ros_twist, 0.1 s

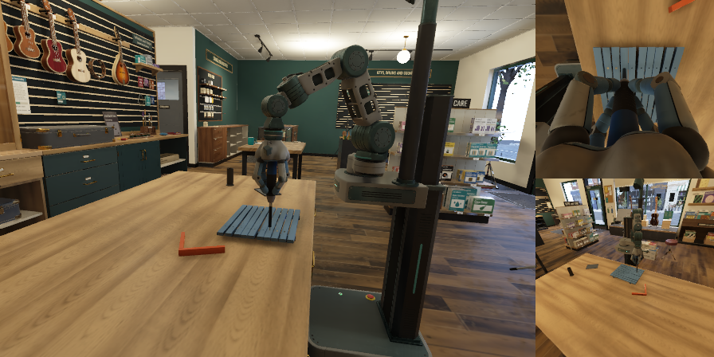R 406 335 172, 0 1 -100, 69 -73 -1, 25, tips 0 -23 155, 22 0 156, 0 21 156, -22 0 156. Base. Camera 289 1224 398, 14 -97 -21, -99 -15 4

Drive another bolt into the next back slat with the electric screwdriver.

twist: {linear: {x: 0.001, y: 0.001, z: -0.021}, angular: {x: 0.00, y: 0.00, z: 0.00}}
gripper: {position: 0.010}
thumb: {thumb_x: 0.000, thumb_y: 0.000, thumb_z: 0.000}
index: {index_x: 0.000, index_y: 0.000, index_z: 0.000}
middle: {middle_x: 0.000, middle_y: 0.000, middle_z: 0.000}
ring: {ring_x: 0.000, ring_y: 0.000, ring_z: 0.000}
cmd_vel: {linear: {x: 0.000, y: 0.000}, angular: {z: 0.00}}
